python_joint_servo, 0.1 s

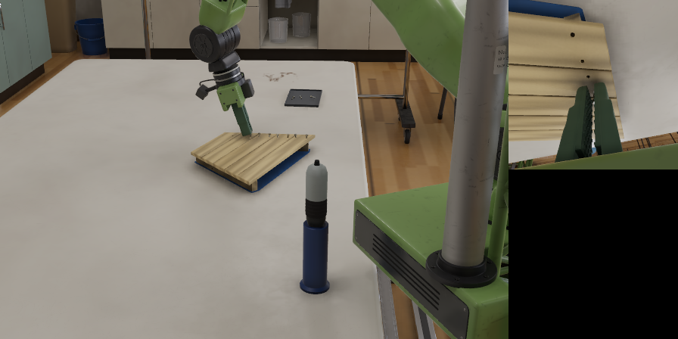R joints -19 48 107 -19 39 153, 769 192 794, -13 -26 -96, 89 -46 1, 6. Torso joints 619. Base. Camera -717 714 1381, 86 -31 -39, -35 -94 -2
arm.servo_j([-0.331, 0.845, 1.861, -0.333, 0.679, 2.675])
arm.gripper.move(0.006)
torso.move(0.619)
base.move(0.000, 0.000, 0.000)

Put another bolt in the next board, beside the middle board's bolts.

arm.servo_j([-0.331, 0.845, 1.861, -0.333, 0.677, 2.674])
arm.gripper.move(0.000)
